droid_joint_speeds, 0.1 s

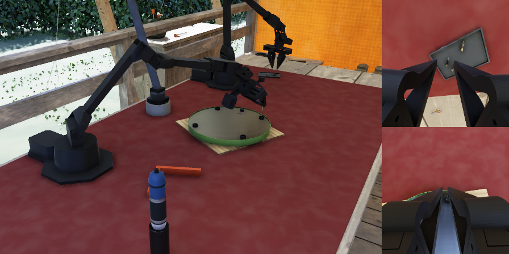R joints 59 44 58 0 39 1, 403 111 85, 33 55 -77, 86 -51 0, 8. L joints -57 -4 128 0 56 -157, 217 709 57, -1 -1 -100, -98 18 0, 27. Camera 879 -1085 589, -50 75 -43, 83 55 0

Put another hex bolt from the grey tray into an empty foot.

[0.00, 0.00, 0.00, 0.00, 0.00, 0.00, 0.94, -0.03, 0.10, 0.09, 0.00, -0.22, -0.07, 0.60]
